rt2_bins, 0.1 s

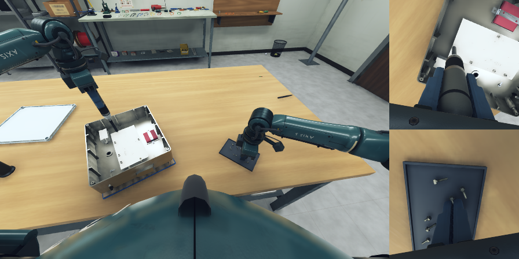R 411 -199 15, 0 0 -100, -95 31 0, 2. L 516 345 212, 1 -1 -100, -76 -65 0, 29. Base. Head 0 48. Camera 108 0 519, 67 0 -74, 0 -100 0

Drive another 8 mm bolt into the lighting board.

0 128 128 128 128 128 128 255 128 128 128 128 128 128 219 128 128 128 128 128
